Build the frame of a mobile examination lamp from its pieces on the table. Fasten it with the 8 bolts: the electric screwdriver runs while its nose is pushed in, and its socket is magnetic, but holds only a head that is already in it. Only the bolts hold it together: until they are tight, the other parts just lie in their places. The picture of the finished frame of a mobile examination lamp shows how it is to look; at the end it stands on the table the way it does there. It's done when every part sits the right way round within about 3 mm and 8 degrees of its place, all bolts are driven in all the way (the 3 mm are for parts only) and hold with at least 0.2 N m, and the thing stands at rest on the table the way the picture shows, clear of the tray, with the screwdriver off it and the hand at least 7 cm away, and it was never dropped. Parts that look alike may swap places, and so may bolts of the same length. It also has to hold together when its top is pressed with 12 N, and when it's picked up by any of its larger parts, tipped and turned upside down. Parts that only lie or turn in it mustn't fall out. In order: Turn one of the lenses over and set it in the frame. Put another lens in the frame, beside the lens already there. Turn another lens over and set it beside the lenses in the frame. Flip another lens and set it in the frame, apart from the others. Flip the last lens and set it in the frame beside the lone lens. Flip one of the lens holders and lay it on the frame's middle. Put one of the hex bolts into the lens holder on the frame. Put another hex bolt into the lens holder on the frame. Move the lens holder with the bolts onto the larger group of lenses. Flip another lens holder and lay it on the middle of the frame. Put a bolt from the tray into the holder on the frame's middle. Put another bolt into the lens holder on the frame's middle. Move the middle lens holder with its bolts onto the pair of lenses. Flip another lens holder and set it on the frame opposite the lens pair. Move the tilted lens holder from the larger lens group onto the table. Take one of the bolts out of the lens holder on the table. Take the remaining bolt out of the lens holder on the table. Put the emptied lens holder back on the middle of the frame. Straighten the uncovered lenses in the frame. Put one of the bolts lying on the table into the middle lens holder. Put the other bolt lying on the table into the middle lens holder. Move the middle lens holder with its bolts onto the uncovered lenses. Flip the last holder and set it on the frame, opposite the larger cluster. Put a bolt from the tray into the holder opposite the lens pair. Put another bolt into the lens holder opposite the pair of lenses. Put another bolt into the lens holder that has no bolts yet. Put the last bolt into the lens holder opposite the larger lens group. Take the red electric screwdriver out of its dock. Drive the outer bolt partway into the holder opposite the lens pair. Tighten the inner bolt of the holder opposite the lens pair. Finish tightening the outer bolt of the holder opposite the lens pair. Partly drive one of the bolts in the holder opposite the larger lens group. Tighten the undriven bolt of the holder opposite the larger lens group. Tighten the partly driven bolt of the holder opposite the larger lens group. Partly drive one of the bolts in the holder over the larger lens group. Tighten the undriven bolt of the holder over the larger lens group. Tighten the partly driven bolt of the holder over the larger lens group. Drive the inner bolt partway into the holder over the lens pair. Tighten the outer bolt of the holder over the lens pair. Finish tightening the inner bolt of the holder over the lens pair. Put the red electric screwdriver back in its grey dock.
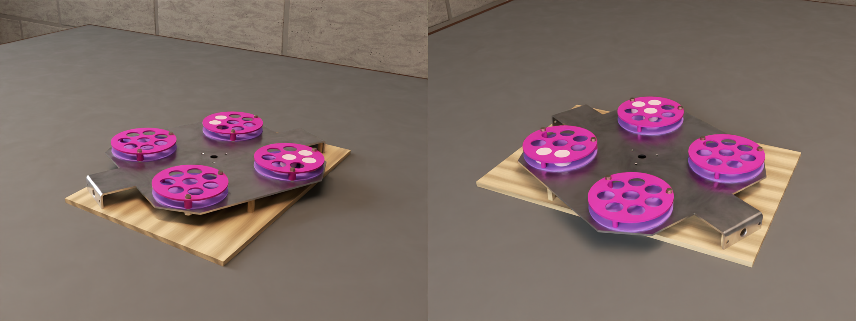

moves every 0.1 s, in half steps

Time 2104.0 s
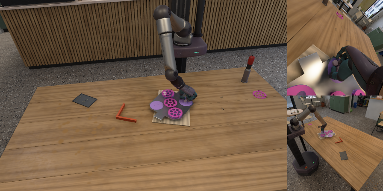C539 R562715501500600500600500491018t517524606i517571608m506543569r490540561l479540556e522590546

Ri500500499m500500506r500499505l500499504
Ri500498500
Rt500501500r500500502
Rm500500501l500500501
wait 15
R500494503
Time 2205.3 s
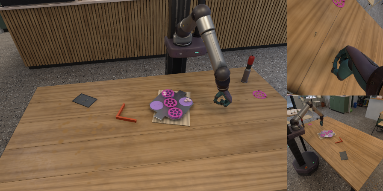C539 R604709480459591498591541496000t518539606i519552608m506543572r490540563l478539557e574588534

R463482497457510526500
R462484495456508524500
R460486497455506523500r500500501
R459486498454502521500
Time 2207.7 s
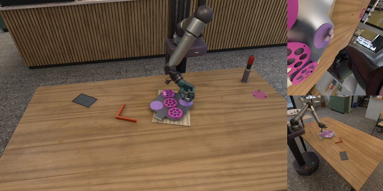C539 R557698477502543410593533518000t518539606i519551608m506543572r490540564l479539557e577590534

R441494503529458492500
R444496504533460494500
R446498504535464494500
R449500505538466497500
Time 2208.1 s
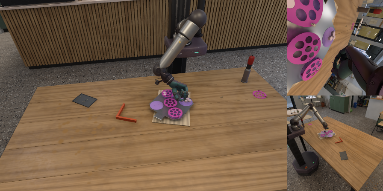C539 R549698478522557421587524542000t518539606i519551608m506543572r490540564l479539557e569594530

R451500504540470498500
R452500502542472499500
R455502503542474499500
R461504504542476499500
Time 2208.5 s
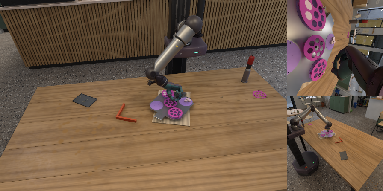C539 R542699479534572440580512559000t518539606i519551608m506543572r490540564l478539557e563600527

R466504505537480500500
R474504504530484500500
R480502502520488500500
R487502502513492501500
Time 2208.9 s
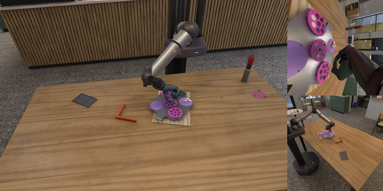C539 R538700480538581455574502567000t518539606i519551608m506543572r490540564l478539557e559607524

hold
hold
hold
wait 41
R501498502499500498500
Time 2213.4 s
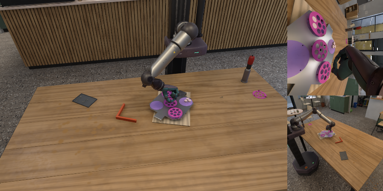C539 R537700480539582458573500568000t518539606i519551608m506543572r490540564l478539557e558609524

R500500503496500495500
R498504504491500491500
R495510506484500485500
R494514509476500478500
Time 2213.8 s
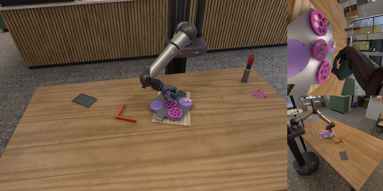C539 R537701480543577454573500568000t518539606i519551608m506543572r490540564l478539557e556609524

R493518510470500472500
R491520511468500469500e434518504
R492524513467500467500e420520509
R491524511467500467500e409522514
